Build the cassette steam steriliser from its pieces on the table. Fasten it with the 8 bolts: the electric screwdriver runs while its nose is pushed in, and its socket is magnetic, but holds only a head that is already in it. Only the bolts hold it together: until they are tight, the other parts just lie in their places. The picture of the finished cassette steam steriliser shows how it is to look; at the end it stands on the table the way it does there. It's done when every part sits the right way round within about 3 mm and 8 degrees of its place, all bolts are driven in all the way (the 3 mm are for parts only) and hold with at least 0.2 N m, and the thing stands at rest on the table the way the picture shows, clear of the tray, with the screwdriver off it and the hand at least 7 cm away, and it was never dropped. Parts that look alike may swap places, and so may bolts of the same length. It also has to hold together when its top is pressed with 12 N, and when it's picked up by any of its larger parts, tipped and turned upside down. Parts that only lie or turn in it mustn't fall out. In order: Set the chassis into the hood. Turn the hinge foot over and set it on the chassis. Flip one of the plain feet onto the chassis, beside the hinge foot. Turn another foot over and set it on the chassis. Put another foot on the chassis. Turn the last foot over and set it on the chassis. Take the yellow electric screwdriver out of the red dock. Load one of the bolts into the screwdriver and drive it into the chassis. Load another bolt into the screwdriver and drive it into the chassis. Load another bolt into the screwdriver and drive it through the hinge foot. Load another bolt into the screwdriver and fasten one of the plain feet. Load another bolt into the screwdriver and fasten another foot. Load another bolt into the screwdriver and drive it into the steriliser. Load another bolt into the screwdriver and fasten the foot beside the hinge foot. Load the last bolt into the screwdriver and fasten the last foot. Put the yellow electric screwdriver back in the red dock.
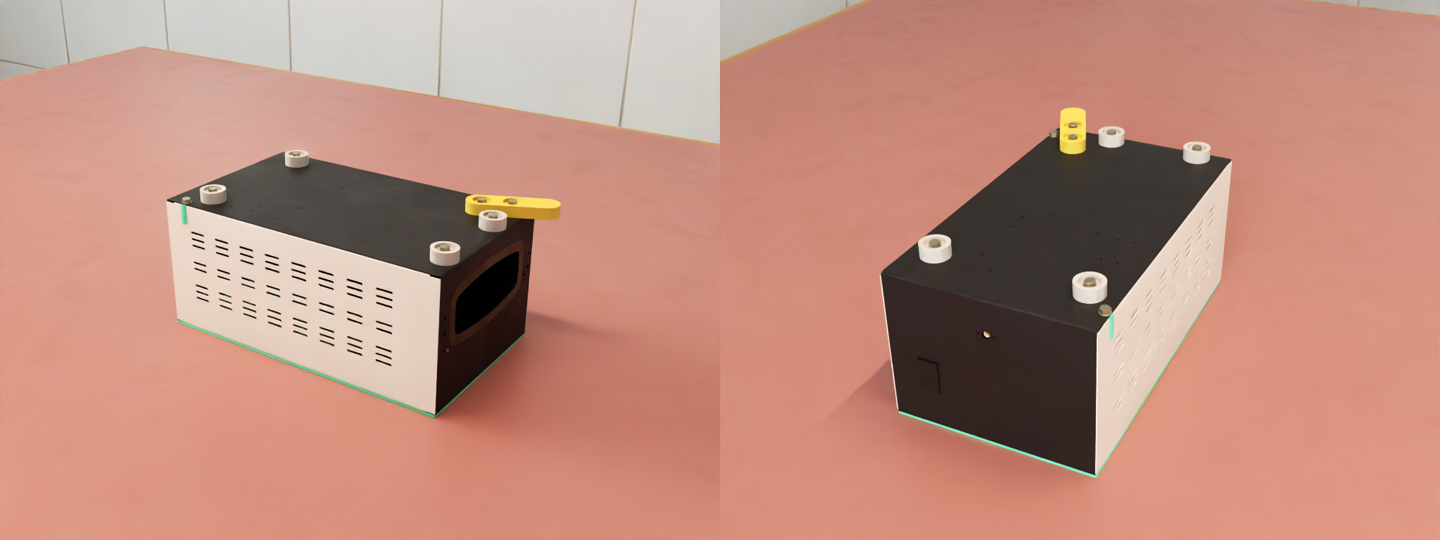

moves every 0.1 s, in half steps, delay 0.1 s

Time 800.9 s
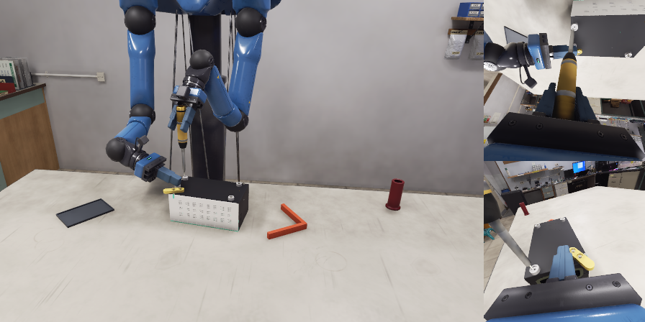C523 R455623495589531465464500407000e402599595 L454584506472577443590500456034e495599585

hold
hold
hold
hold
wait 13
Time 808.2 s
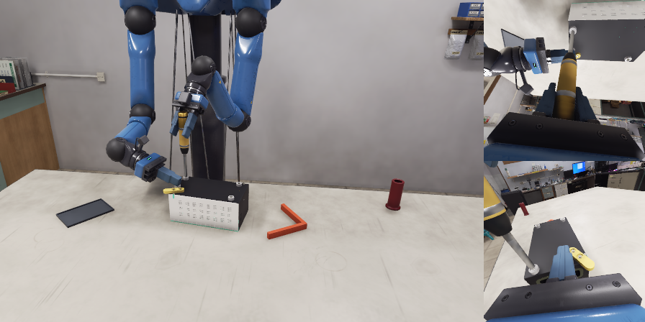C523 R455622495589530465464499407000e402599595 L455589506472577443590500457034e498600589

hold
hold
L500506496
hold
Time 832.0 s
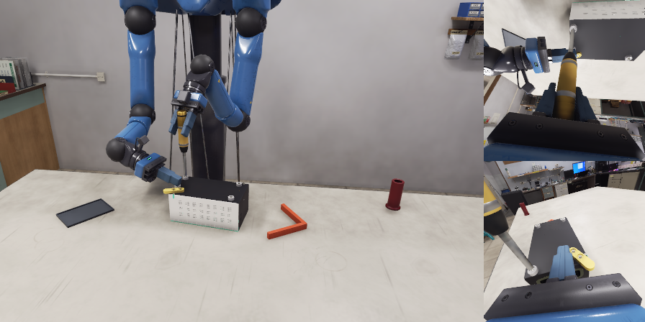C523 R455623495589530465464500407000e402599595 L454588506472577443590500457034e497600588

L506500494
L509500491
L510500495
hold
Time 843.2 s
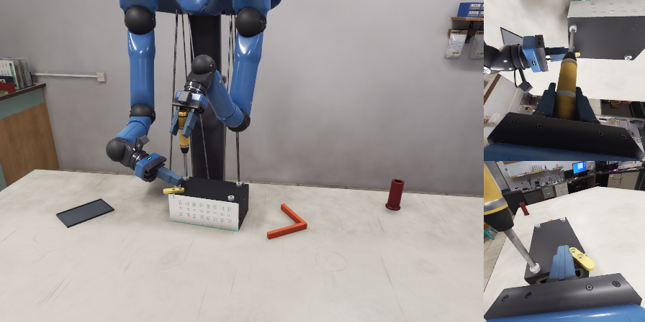C523 R455623495589530465464500407000e402599595 L455588504472577443590501457034e497599587

L498502506
L496502502
L494502498
L494502494
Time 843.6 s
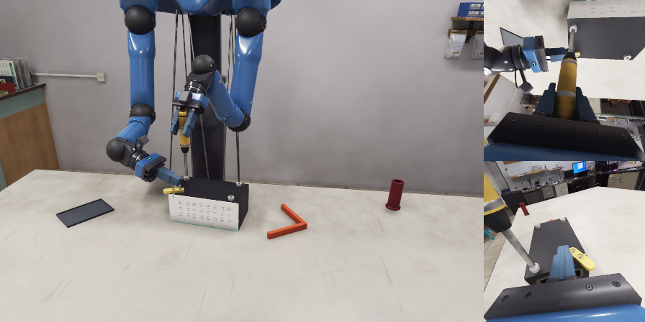C523 R455623495589530465464499407000e402599595 L455588505473577442590500457034e498600588

L497502492
L501502492
L504502496
L504502500
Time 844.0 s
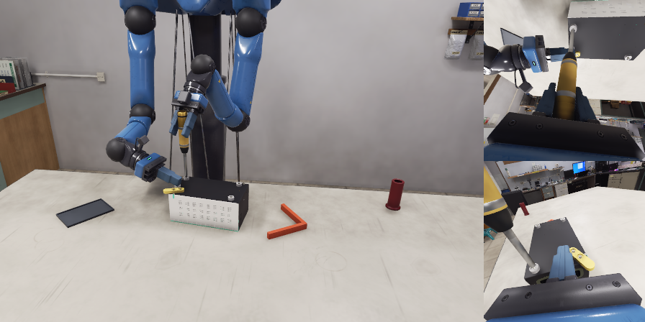C523 R455623495589530465464499407000e402599595 L455588504472578444590500456034e497599587

L504502502
L500502502
L498502500
L498502498
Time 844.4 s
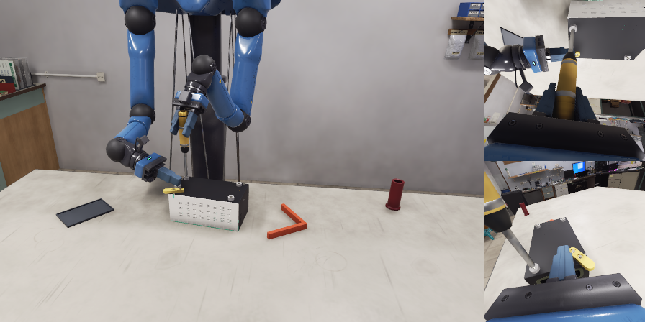C523 R455623495589530465464500407000e402599595 L455588505472577443590500457034e497600588

L500502496
L500502496
hold
hold
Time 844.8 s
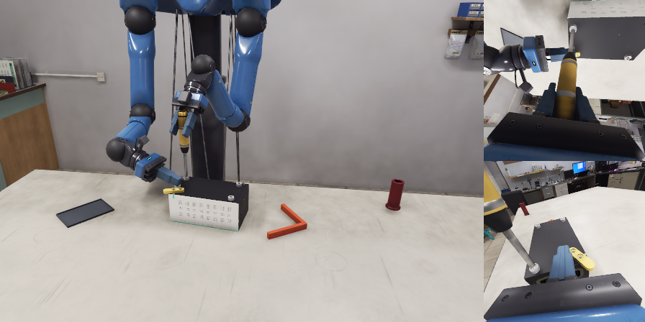C523 R455623495589530465464499407000e402599595 L455588505472578443590500457034e497599588

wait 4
L500504498
L500508498
L500508498
L500508498
hold
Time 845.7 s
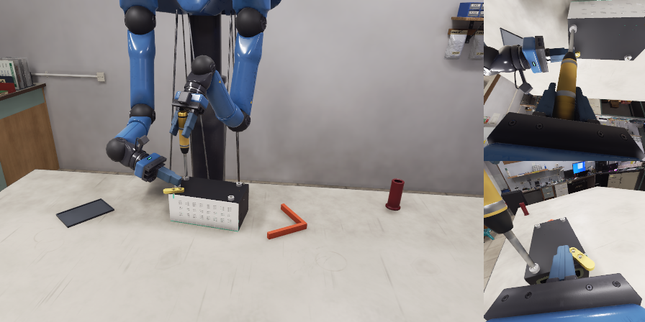C523 R455623495589530465464499407000e402599595 L455588505472577443590500457034e497600588

hold
hold
hold
hold
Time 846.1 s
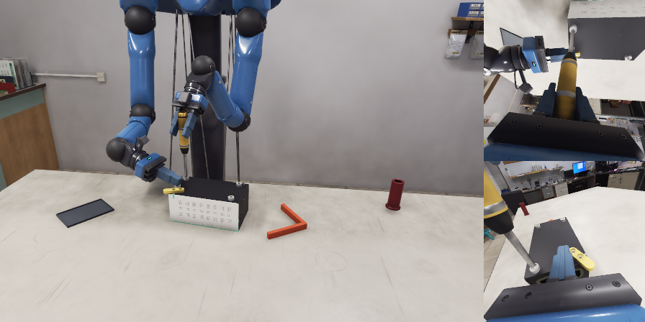C523 R455623495589530465464499407000e402599595 L455588505472577443590500457034e498600588

hold
L500508498
hold
hold
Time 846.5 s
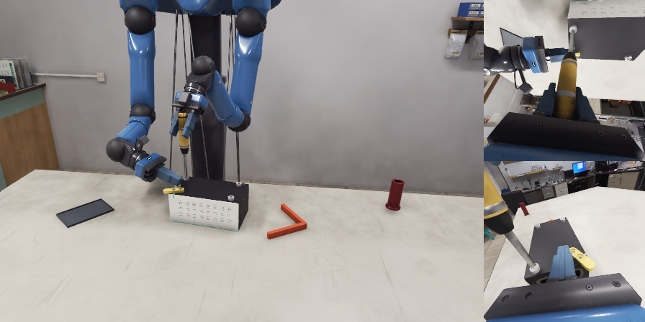C523 R455623495589530465464499407000e402599595 L455588505472577443590500457034e498600588

hold
hold
hold
L500504498
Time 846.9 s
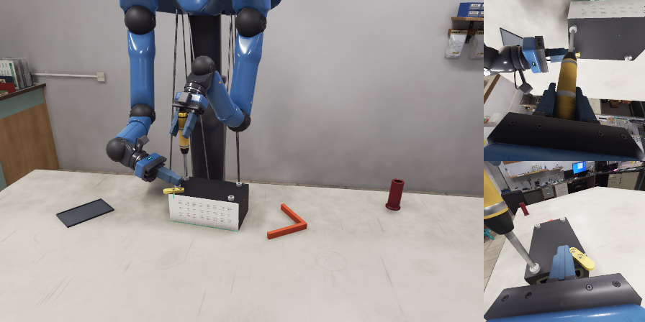C523 R455623495589530465464499407000e402599595 L455588505472577443590500457034e498600588

L500500498
L500500498
L500500498
hold
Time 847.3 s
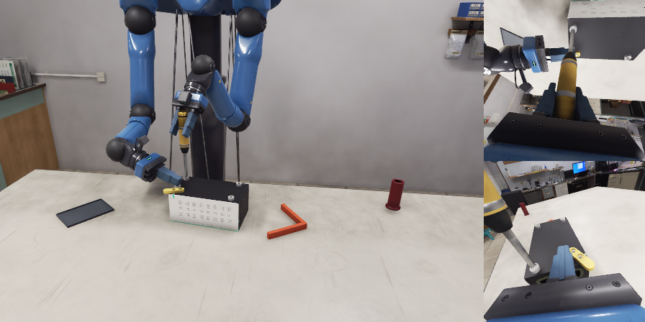C523 R455623495589530465464499407000e402599595 L455588505472577443590500457034e497600588

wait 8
L500500498
L502500498
L502500500
L500500502
L496500502
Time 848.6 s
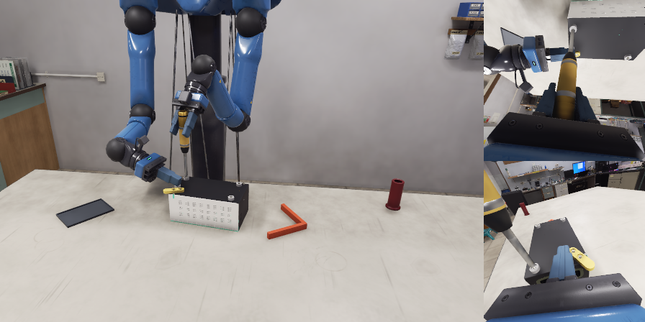C523 R455623495589530465464500407000e402599595 L455588505472577443590500457034e497600588

L496502498
L496502496
L498500494
L502500494
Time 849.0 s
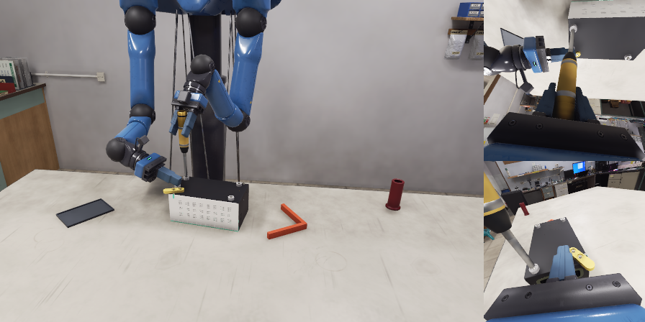C523 R455623495589530465464500407000e402599595 L454588505473578443590500457034e497599588

L504500496
L504500500
L502502502
L500502504
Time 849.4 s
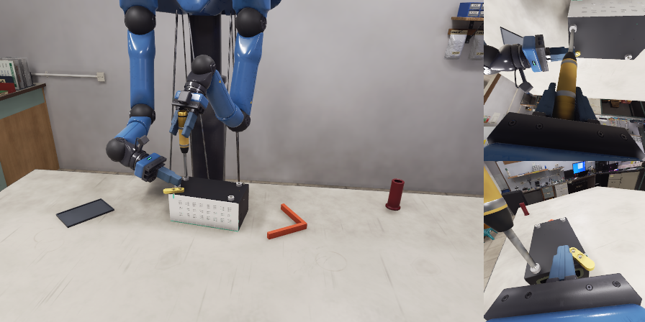C523 R455623495589530465464500407000e402599595 L455588504472577443590500456034e497599588

L498502502
L496500500
L496500496
L498500494
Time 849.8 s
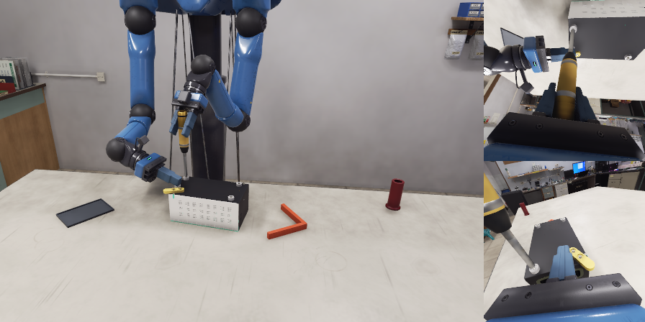C523 R455623495589530465464500407000e402599595 L454588505473577443590500457034e497600588

L502498496
L504498500
hold
hold
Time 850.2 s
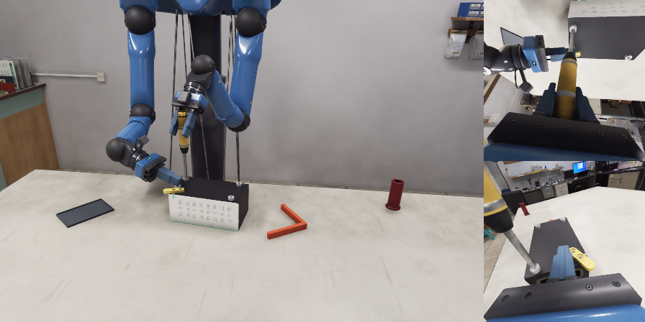C523 R455623495589530465464500407000e402599595 L455588505472577443590500457034e497599588

hold
hold
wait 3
L500502500
L496504500
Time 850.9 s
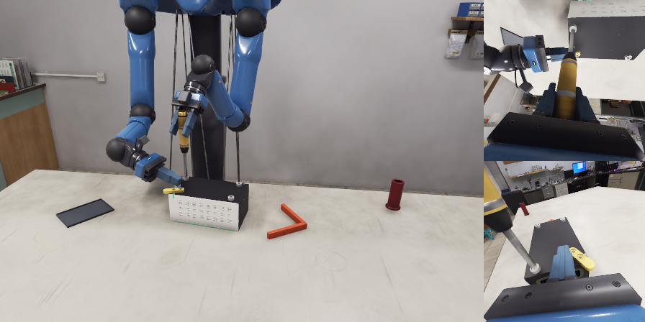C523 R455623495589530465464500407000e402599595 L455588505472577443590500457034e497599588

L496504498
L500504496
L504504496
L506504498
